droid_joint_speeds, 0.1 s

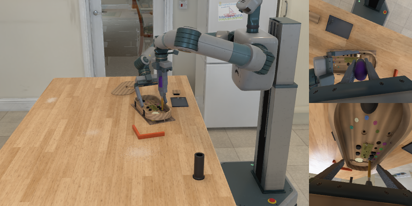R joints 87 26 -99 89 -52 52 116, 587 58 828, -24 67 -70, -94 -34 0, 128. L joints 112 25 -109 109 -71 74 -72, 539 68 909, -3 -3 -100, -50 87 -1, 34. Torso joints 588. Base. Camera 646 1947 1562, -3 -93 -36, -100 4 -1

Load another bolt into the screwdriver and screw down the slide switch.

[0.00, 0.00, 0.00, 0.00, 0.00, 0.00, 0.00, 0.00, -0.02, -0.01, 0.00, -0.07, 0.00, 0.02, -0.06, 0.81, 0.000, 0.000, 0.000, 0.00]
